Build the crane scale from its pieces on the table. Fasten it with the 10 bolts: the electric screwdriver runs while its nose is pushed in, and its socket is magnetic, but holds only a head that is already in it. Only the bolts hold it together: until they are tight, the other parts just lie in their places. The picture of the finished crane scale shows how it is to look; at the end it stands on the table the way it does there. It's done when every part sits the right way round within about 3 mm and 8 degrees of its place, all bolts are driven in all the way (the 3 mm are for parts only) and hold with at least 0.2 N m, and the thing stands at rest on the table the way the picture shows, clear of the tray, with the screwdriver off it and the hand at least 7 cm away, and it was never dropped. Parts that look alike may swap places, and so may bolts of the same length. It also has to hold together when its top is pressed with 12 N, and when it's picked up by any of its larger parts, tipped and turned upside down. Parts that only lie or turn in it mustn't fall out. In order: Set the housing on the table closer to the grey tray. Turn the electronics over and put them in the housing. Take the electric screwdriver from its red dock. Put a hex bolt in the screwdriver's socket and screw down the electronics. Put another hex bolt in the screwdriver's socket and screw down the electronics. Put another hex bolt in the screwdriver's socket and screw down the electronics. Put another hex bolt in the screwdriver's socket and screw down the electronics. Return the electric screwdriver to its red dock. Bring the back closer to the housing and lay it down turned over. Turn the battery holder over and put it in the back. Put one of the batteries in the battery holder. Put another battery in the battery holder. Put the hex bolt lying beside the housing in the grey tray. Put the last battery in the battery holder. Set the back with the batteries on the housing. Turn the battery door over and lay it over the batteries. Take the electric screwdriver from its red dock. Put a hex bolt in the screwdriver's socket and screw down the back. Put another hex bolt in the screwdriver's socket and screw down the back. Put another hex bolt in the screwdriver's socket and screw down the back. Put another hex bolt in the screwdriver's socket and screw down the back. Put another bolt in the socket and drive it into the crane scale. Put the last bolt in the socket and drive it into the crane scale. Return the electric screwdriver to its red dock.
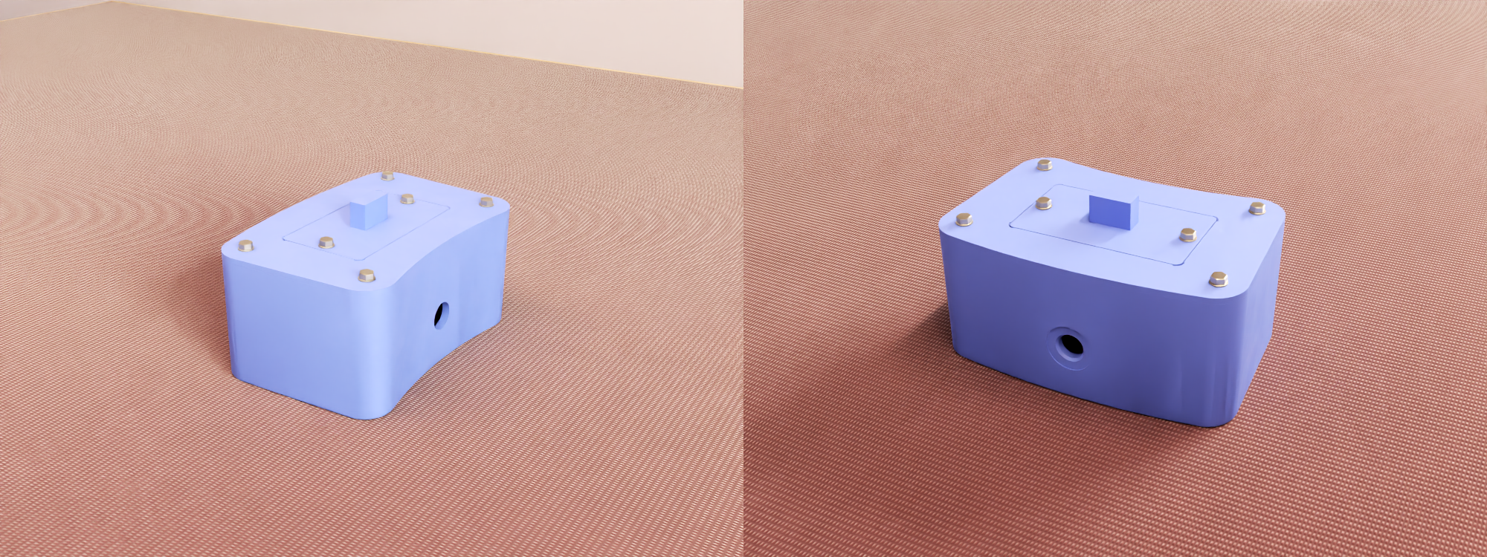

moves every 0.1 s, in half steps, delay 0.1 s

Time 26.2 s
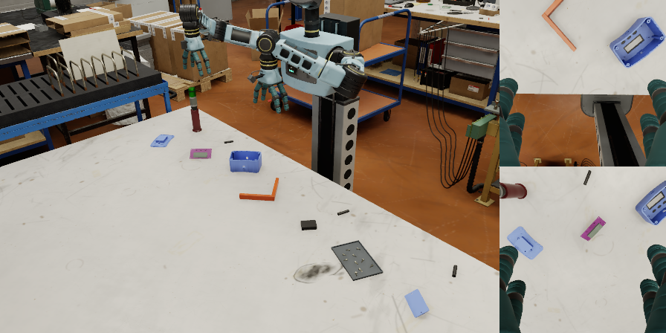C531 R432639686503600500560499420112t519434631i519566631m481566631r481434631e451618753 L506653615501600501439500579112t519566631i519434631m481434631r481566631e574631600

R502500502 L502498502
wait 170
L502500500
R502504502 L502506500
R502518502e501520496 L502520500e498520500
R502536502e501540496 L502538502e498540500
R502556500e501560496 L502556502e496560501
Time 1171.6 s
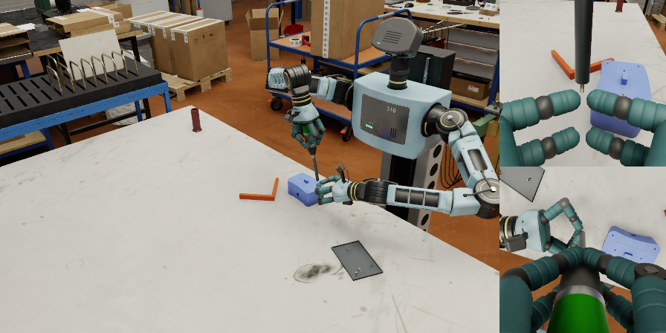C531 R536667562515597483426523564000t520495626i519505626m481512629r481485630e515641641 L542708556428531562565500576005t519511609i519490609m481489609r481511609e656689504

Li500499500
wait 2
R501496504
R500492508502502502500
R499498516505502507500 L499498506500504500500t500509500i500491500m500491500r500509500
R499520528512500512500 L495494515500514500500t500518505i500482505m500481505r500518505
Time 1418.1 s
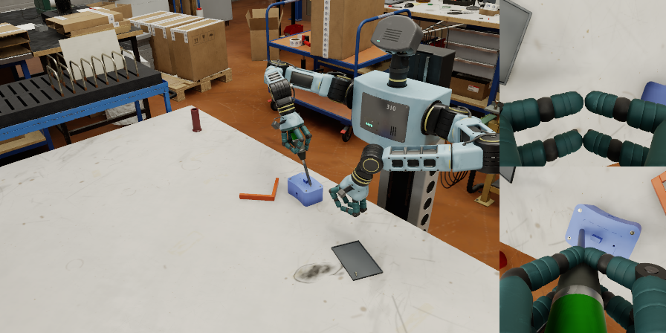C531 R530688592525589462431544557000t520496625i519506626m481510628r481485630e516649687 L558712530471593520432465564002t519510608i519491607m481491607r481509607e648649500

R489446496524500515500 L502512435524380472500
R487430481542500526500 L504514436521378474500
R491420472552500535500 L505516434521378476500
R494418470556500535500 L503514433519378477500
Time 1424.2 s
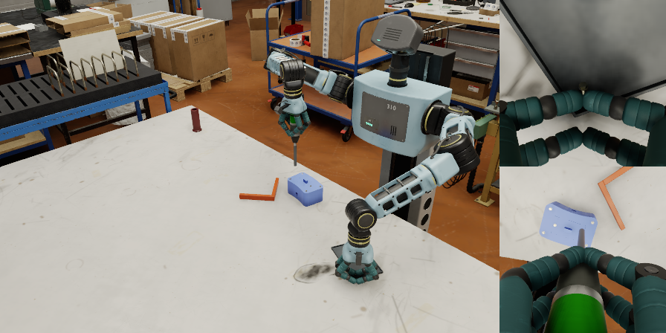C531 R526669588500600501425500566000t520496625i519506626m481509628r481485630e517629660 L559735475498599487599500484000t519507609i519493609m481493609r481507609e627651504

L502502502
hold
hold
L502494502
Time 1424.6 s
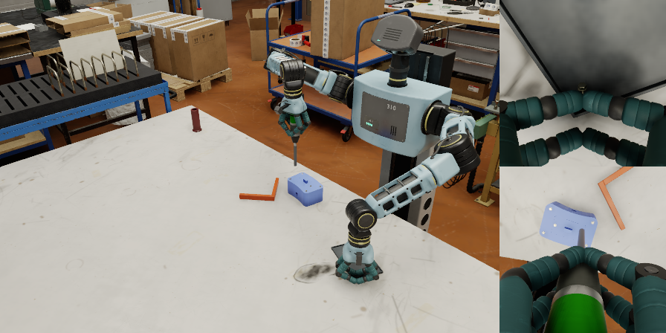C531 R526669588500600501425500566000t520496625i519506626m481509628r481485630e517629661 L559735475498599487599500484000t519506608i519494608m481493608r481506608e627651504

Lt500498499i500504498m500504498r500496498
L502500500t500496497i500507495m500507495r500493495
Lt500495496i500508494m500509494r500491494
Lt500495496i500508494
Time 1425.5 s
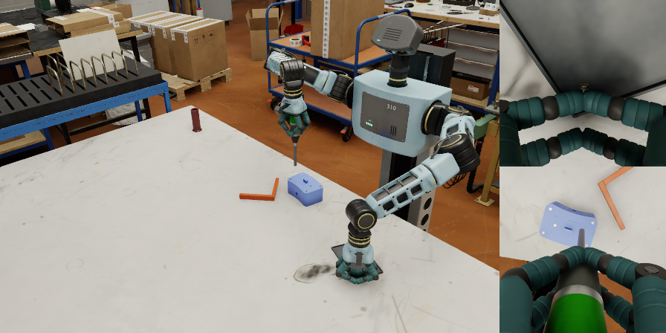C531 R526669588500600501425500566000t520496625i519506626m481509628r481485630e517629661 L559735475498599487599500484000t519505608i519495607m481494608r481505608e627651504

hold
L502492502
L501478504
L502468502
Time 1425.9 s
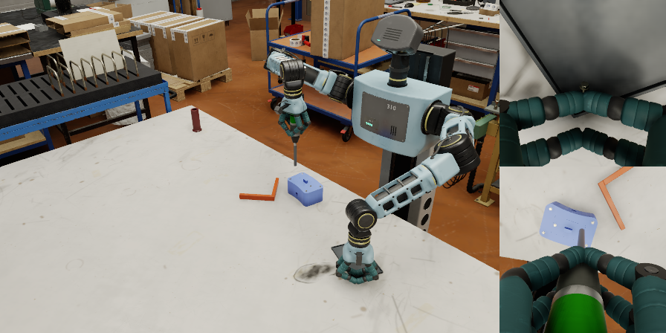C531 R526669588500600501425500566000t520496625i519506626m481509628r481485630e517629660 L559735475498599487599500484000t519505608i519495607m481494608r481505608e627651504

L504462503
L502468502
L502480502t500495496
hold
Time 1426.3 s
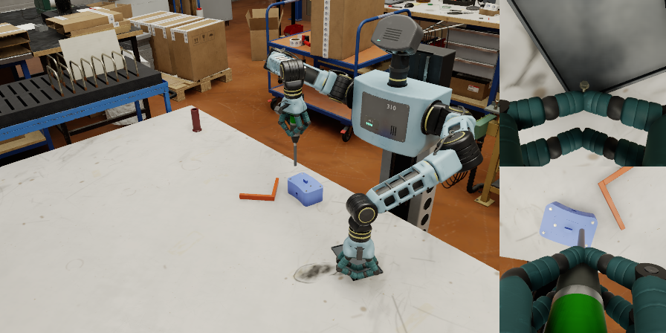C531 R526669588500600501425500566000t520496625i519506626m481509628r481485630e517629661 L559730475497599486599500484000t519505608i519495607m481494608r481505608e629649504

L502496500500500498500
hold
Li500507495
L502498502
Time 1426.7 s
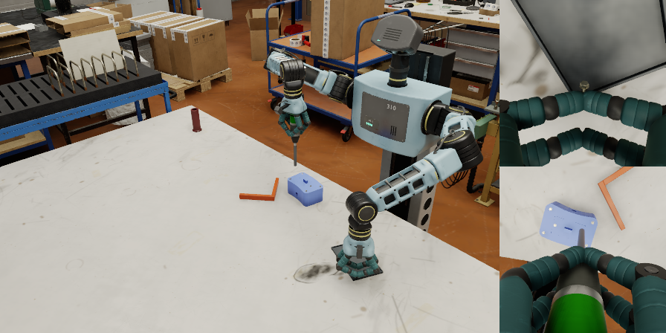C531 R526669587500600501425500566000t520496625i519506626m481509628r481485630e517629661 L559729475498599487599500484000t519505608i519495607m481494608r481505608e628648504

hold
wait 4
Li500507496
hold
hold
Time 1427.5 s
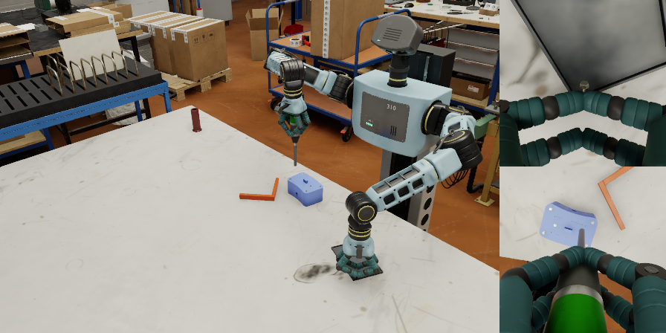C531 R526669588500600501425500566000t520496625i519506626m481509628r481485630e517629661 L559729475498599487599499484000t519505608i519495607m481494608r481505608e628648504

hold
hold
Li500508495
Li500508494m500509494
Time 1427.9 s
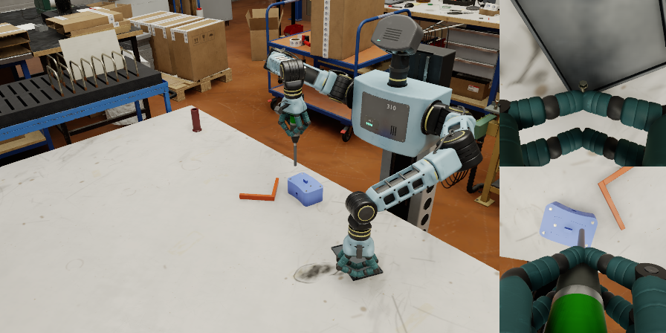C531 R526669588500600501425500566000t520496625i519506626m481509628r481485630e517629661 L559729475498599487599499484000t519505608i519495608m481494608r481505608e628648504

Lt500495496
Lt500495497
Lr500491494
hold
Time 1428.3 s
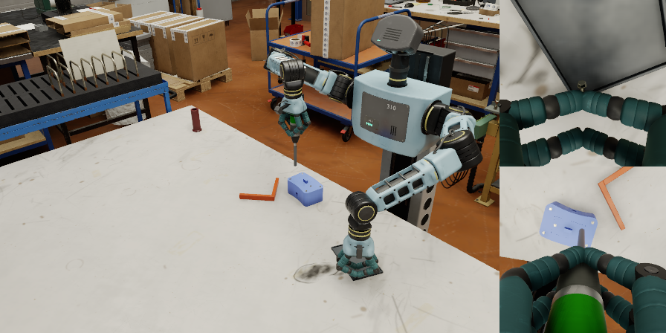C531 R526669588500600501425500566000t520496625i519506626m481509628r481485630e517629661 L559729475498599487599499484000t519505608i519495609m481495608r481505608e628648504

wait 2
Li500509493m500509493
L511502504508500500500
L523508507517500497500
L523518507519500498500i500509492
L517528505
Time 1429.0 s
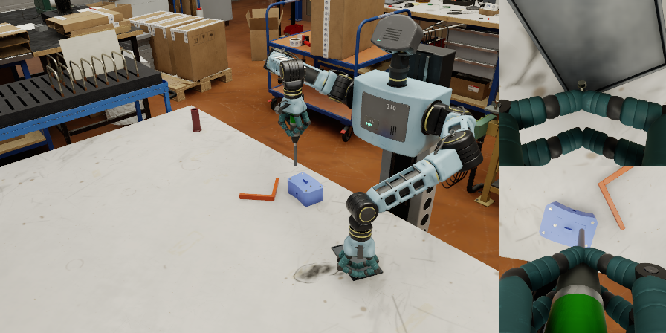C531 R526669588500600501425500566000t520496625i519506626m481509628r481485630e517629661 L560730476499599490599500484000t519505608i519495609m481495609r481505609e629649504

L507528503
L504520503
L502512502
L502504502
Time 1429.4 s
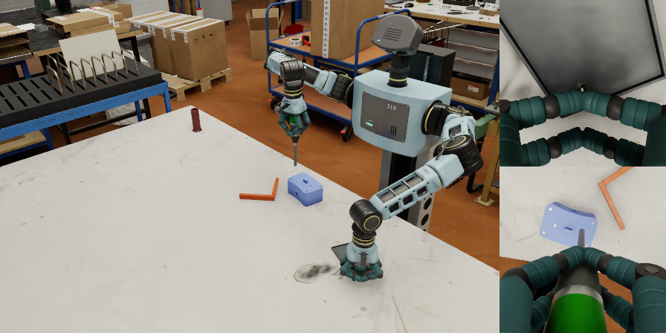C531 R526669587500600501425500566000t520496625i519506626m481509628r481485630e517629661 L562734476500600496599500484000t519505608i519495609m481495609r481505609e629652503

hold
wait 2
Lt500496497
Lt500495496
Lt500497498i500506495m500506496r500494496
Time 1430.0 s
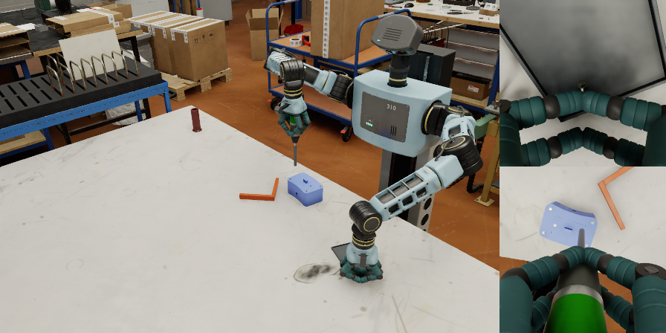C531 R526669587500600501425500566000t520496625i519506626m481509628r481485630e517629661 L562735476500600496599500484000t519505608i519495609m481495609r481505609e629652503

Lt500499500i500501499m500501499r500499499
Lt500502500i500498500m500498500r500502500
Lt500505500i500494500m500496500r500505500
Lt500505500m500496500
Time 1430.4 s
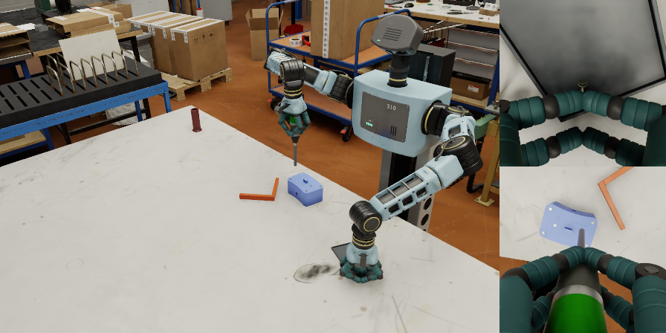C531 R526669587500600501425500566000t520496625i519506626m481509628r481485630e517629661 L562735476500600496599500484000t519506608i519494609m481493609r481507609e629652503

hold
Lt500502501
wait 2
L500492500
L500488500
L502482502
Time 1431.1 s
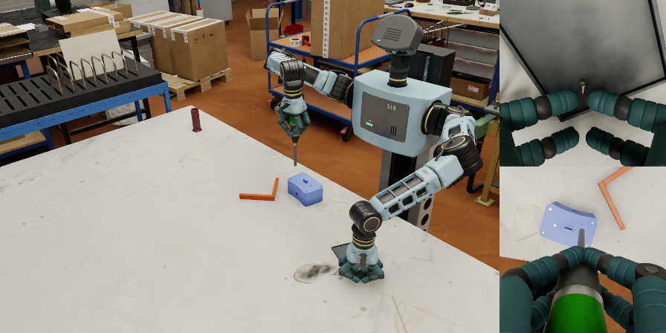C531 R526669587500600501425500566000t520496625i519506626m481509628r481485630e517629661 L562735476500600496599500484005t519511609i519489609m481489609r481511609e629652503

L503480505
hold
hold
hold
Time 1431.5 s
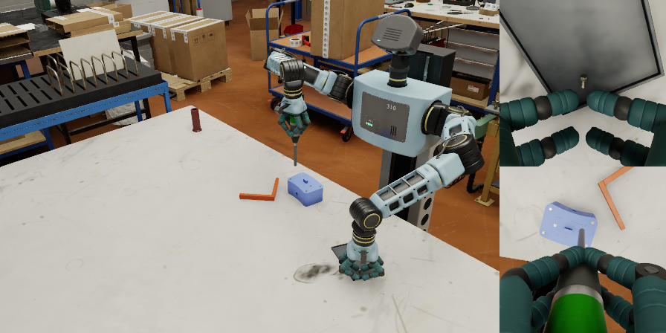C531 R526669588500600501425500566000t520496625i519506626m481509628r481485630e517629661 L562732476500600496599500484005t519511609i519489609m481489609r481511609e630651503

hold
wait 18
L502502502
L501506504
L501510506
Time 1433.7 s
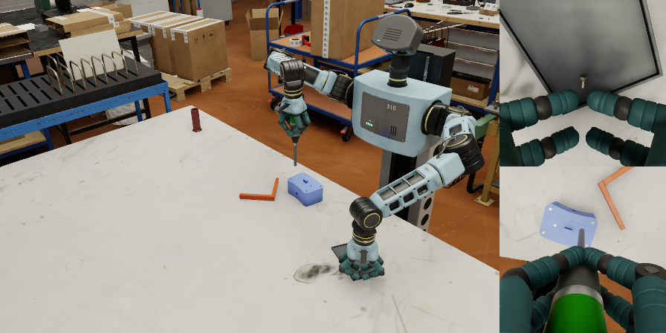C531 R526669587500600501425500566000t520496625i519506626m481509628r481485630e517629661 L562732476500600496599500484005t519511609i519489609m481489609r481511609e630651503

L503510507
L503510507
L503510505
L504512503
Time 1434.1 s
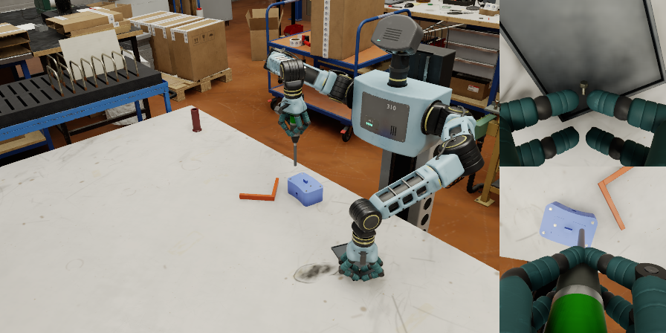C531 R526669587500600501425500566000t520496625i519506626m481509628r481485630e517629661 L562734477500600496599500484005t519511609i519489609m481489609r481511609e630652503

L502510500
L502508500
hold
hold
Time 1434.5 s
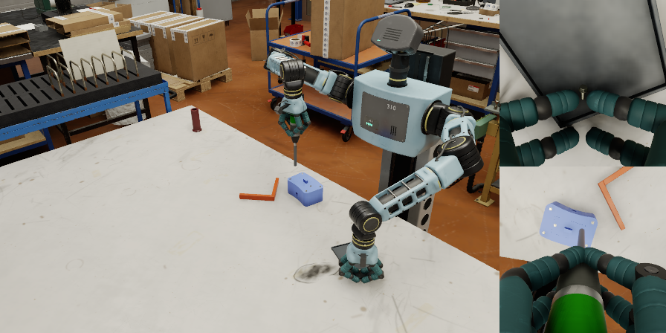C531 R526669588500600501425500566000t520496625i519506626m481509628r481485630e517629661 L562736477500600496599500484005t519510609i519489609m481489609r481511609e629652503

hold
hold
Li500500501
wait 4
Lt500499501i500501501m500501500r500499500
Lt500495501i500505501m500505500r500495500
L502502502t500495500
Lt500495500i500505500m500505500r500495500
Lt500499499i500502499m500502498r500498499
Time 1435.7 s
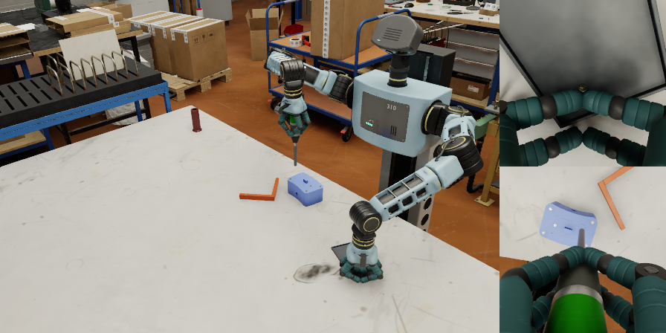C531 R526669588500600501425500566000t520496625i519506626m481509628r481485630e517629660 L562736477500600496599500484000t519506609i519494609m481493610r481507609e629653503

Lt500499499i500502498m500504497r500497497
L502502502
Lt500498500i500502499r500496498
Lt500498500
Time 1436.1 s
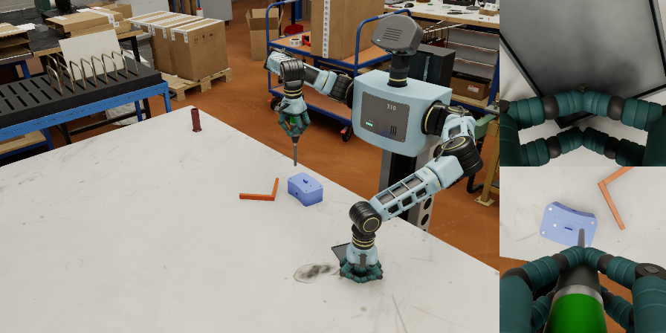C531 R526669588500600501425500566000t520496625i519506626m481509628r481485630e517629660 L562736477500600496599500484000t519505608i519495608m481494609r481506609e629653503

hold
Lt500498499i500503498m500504497r500496497
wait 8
L502500502
L502490502
L504478503
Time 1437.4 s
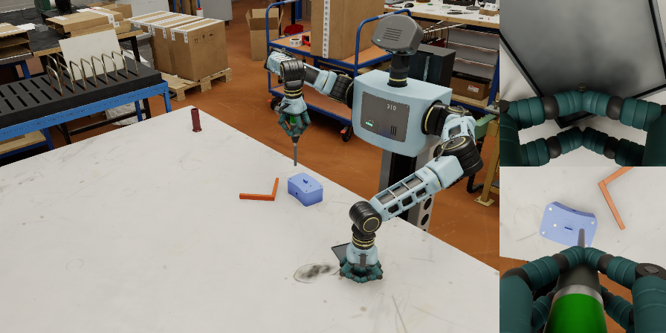C531 R526669588500600501425500566000t520496625i519506626m481509628r481485630e517629660 L562736477500600496599500484000t519505608i519495608m481494609r481506609e629653503

L504468503t500498498i500504498m500505497r500496497
L504462503m500506496r500495496
L504470503t500497498i500505497
Li500506497m500507496r500494496
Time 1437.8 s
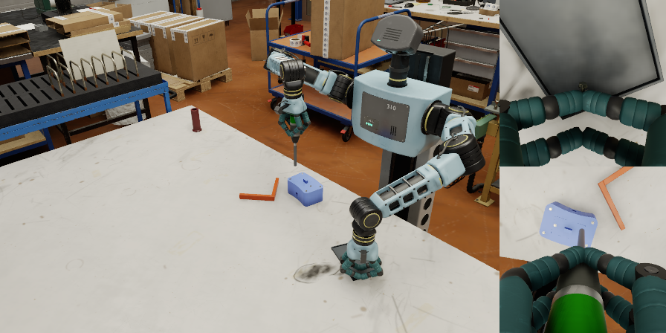C531 R526669587500600501425500566000t520496625i519506626m481509628r481485630e517629661 L562732477500600496599500484000t519505608i519495608m481494609r481506609e630651503

Lt500496497i500506496m500507495r500493495
Li500507495m500508494
Lt500495496r500492494
Li500508494m500509493
Lt500494495r500491493
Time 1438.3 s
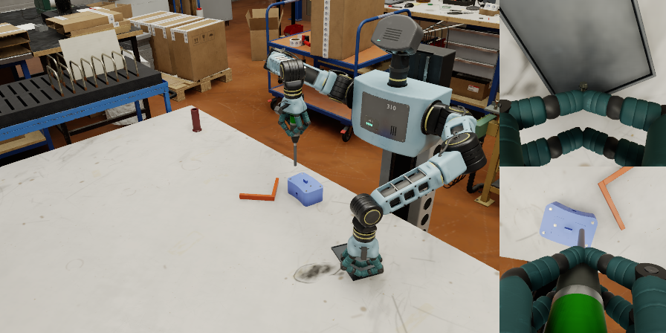C531 R526669587500600501425500566000t520496625i519506626m481509628r481485630e517629661 L562730477500600496599500484000t519505609i519495609m481495609r481506608e631650503

hold
hold
hold
hold
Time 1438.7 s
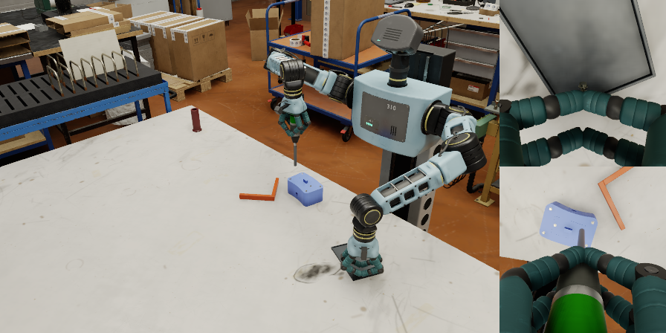C531 R526669587500600501425500566000t520496625i519506626m481509628r481485630e517629661 L562730477500600496599500484000t519505609i519496609m481495609r481505608e631650503

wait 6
L502498502500502500500
L499492504498514500500
L499486506498530502500
L498486510498556502500
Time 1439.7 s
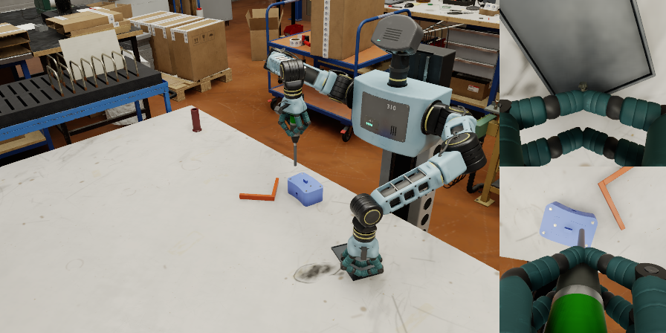C531 R526669587500600501425500566000t520496625i519506626m481509628r481485630e517629661 L562730477500600496599500483000t519505609i519496609m481495609r481505608e631650503

L499490514500578502500
L499494516500594502500
L499494518500600502500
L499494518498602502500
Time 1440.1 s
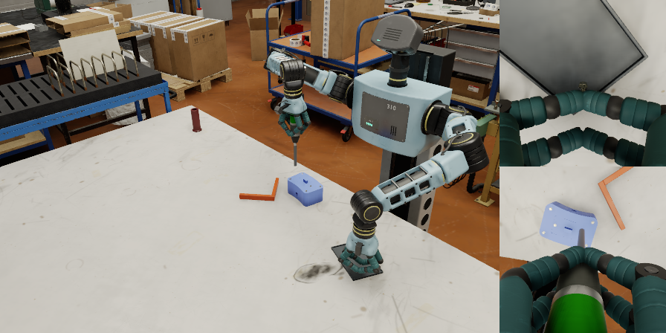C531 R526669588500600501425500566000t520496625i519506626m481509628r481485630e517629661 L562728479497600496585500447000t519505609i519496609m481495609r481505608e633649502

L499494516495604503500
L501496518495604503500
L501496518495604503500
L501496518495602503500
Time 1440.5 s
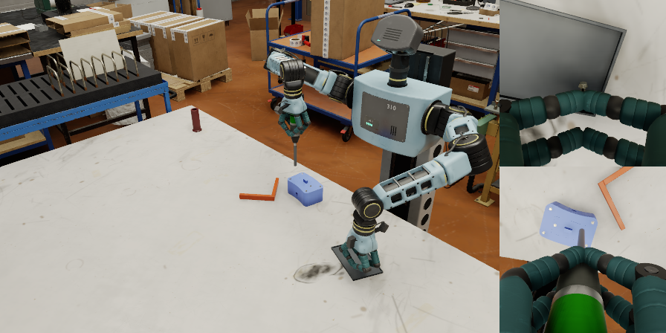C531 R526669588500600501425500566000t520496625i519506626m481509628r481485630e517629661 L561727481493600497543500410000t519505609i519496609m481495609r481505608e635650502

L499496518493602503500
L499494518493602503500e506500499
L501494518491604502500
L500494520491604502500
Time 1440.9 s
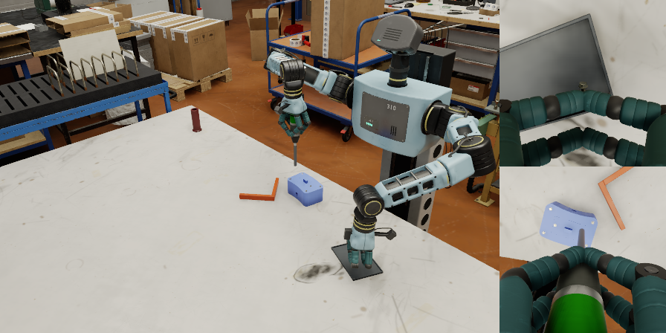C531 R526669587500600501425500566000t520496625i519506626m481509628r481485630e517629660 L561727484491600498494497400000t519505609i519496609m481495609r481505608e637651501

L500494520491604502500
L500494520489602502500
L501492518489602504500
L501492518489602504500
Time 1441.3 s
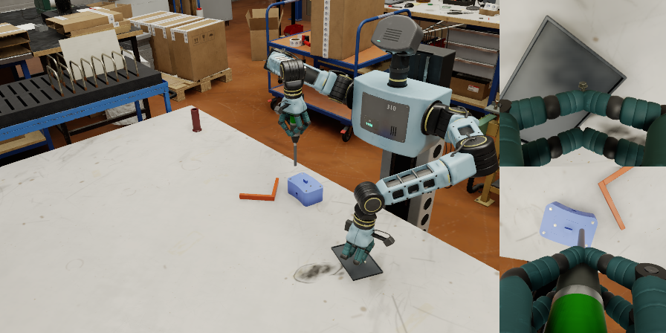C531 R526669587500600501425500566000t520496625i519506626m481509628r481485630e517630660 L560726487489599499435492425000t519505609i519496609m481495609r481505608e639651501

L501494516489602504500e506500499
Re502494498 L499496514487602502500
R502496502 L499496514487602504500
L499494516485604503500
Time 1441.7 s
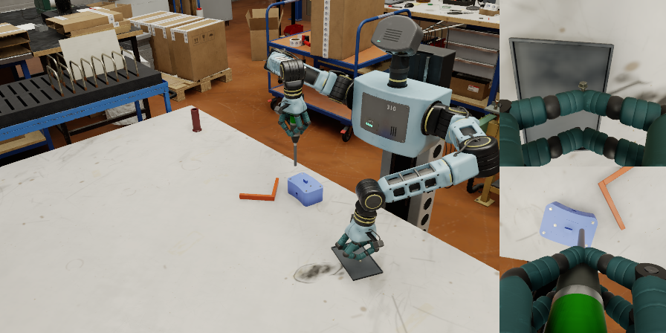C531 R526669587500600501425500566000t520496625i519506626m481509628r481485630e517630660 L560725489487599500405487472000t519505609i519496608m481495609r481505608e641651500

L501496516485604503500
L501494516485602503500
L501494516483602503500
L501494516483602503500
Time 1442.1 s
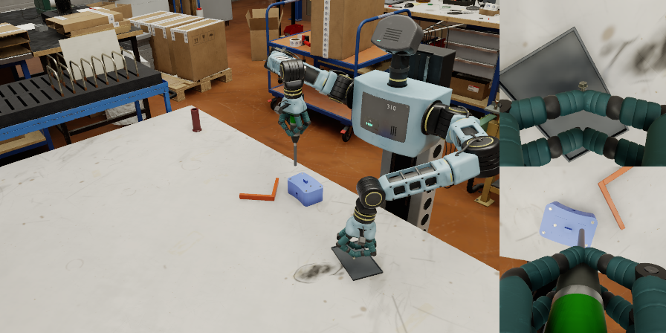C531 R526669588500600501425500566000t520496625i519506626m481509628r481485630e517629661 L560725492485599500406486530000t519505609i519496608m481495609r481505608e642651500

L501496518483602503500
L501496518483602503500
L501496518481602502500
L499494518481600504500e504498501
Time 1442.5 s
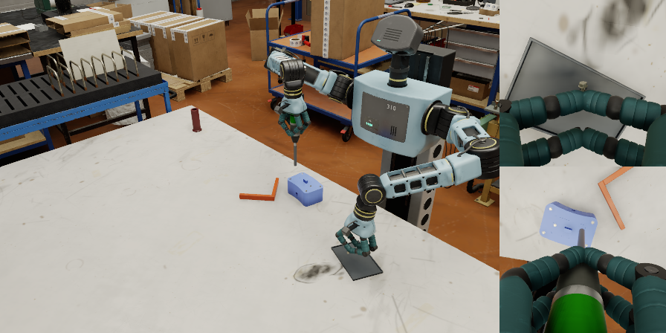C531 R526668588500600501425500566000t520496625i519506626m481509628r481485630e517629661 L559724495484599500437490577000t519505609i519496608m481495609r481505608e644652500

L498494520483594505500
L499490528488576510500
L498488540495556517500
L498486551504540523500
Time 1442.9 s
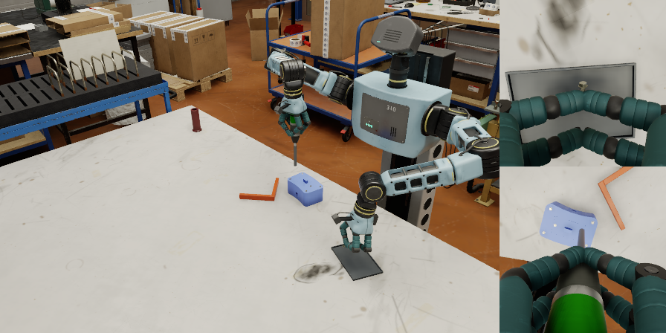C531 R526669588500600501425500566000t520496625i519506626m481509628r481485630e517630661 L559724497482598499479497598000t519505609i519496608m481495609r481505608e645652500

L497486556507532528500
L497486558509528528500
L496486560511528529500
L496486560511526529500
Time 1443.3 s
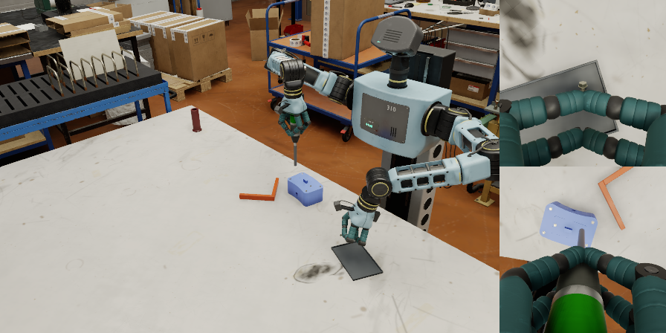C531 R526668588500600501425500566000t520496625i519506626m481509628r481485630e517630661 L558721506468595506506496600000t519505609i519496608m481495609r481505608e652654499

L494484560511526529500
L494484560511526529500
L494484560511528529500
L494484560511528529500e520510500
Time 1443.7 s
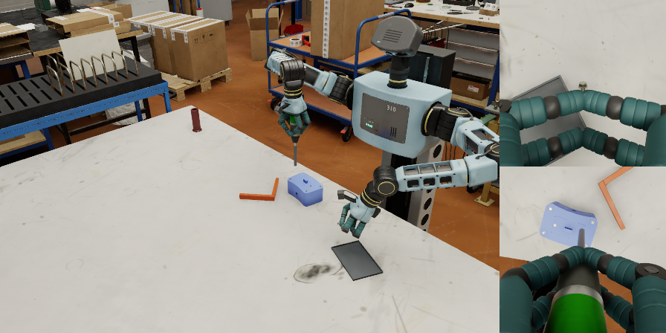C531 R526668588501600501425500566000t520496625i519506626m481509628r481485630e517630660 L557719516456588517521492597000t519505609i519496608m481495609r481505608e657656499

L494484560511528529500
L494486560511526529500
L494490560510526531500
L493488560508526530500
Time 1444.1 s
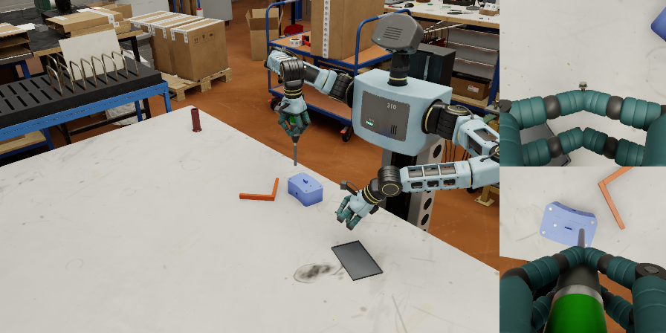C531 R526668588500600501425500566000t520496625i519506626m481509628r481485630e517628661 L556717526446579529537491592000t519505609i519496608m481495609r481505608e660658499

R502498498 L493486558508526530500
R509496487496500497500 L495484558511526529500
R516496470495500493500 L495482558511528529500
R525494456492500490500 L491486557511528529500
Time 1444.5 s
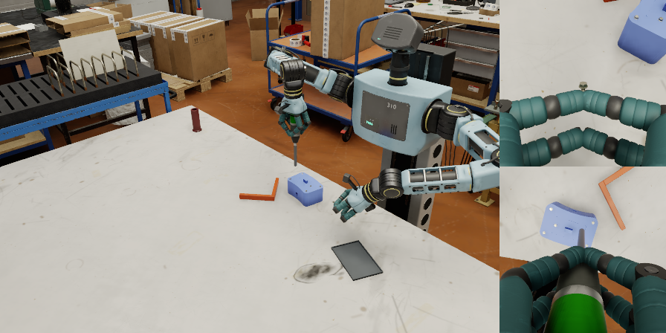C531 R526669587501600501425500566000t520496625i519506626m481509628r481485630e517628660 L554714535439568541552494585000t519505608i519496608m481495609r481505608e662661499

R531494445490500488500 L485490558510526531500t500495496i500506496m500508494r500492494
R532494439488500488500 L477494557515518529500t500497498i500503498m500505496r500495497
R532496439486500487500 L469496555517510528500t500498498i500502499m500504497r500496498
R530494439486500487500 L461496554521504527500t500498499i500503498
